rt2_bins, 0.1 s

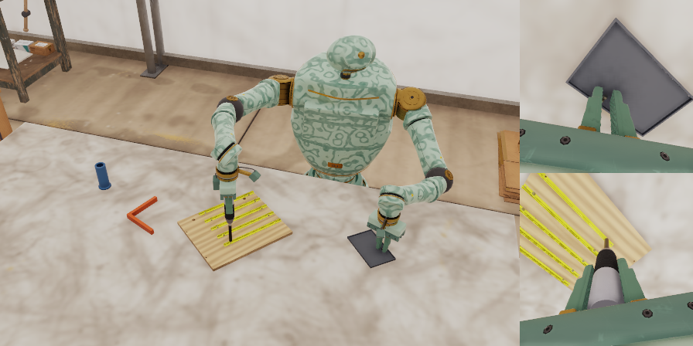R 686 -293 179, -1 0 -100, 97 25 0, 30. L 602 197 23, 0 1 -100, -46 -89 -1, 12. Base. Camera 1832 58 1240, -77 -17 -61, -22 98 0

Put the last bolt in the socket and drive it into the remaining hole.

0 128 128 127 128 128 128 207 128 128 127 128 128 128 226 128 128 128
